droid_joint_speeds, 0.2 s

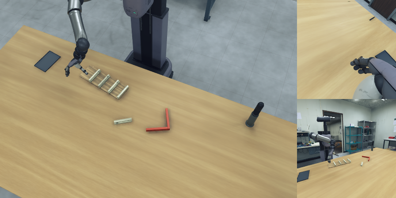R joints 108 20 60 73 84 70 -47, 641 -73 131, 25 36 -90, 34 -90 -27, 81, tips 12 -23 96, 18 102 97, 3 102 98, -11 103 94. Torso joints 698. Base. Camera 1379 789 1552, -47 -25 -85, -46 89 -1

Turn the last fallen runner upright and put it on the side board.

[-0.11, -0.32, -0.17, -0.38, -0.15, 0.02, -0.86, 0.00, 0.000, 0.000, 0.000, 0.000, 0.000, 0.000, 0.000, 0.000, 0.000, 0.000, 0.000, 0.000, 0.000, 0.000, 0.000, 0.00]
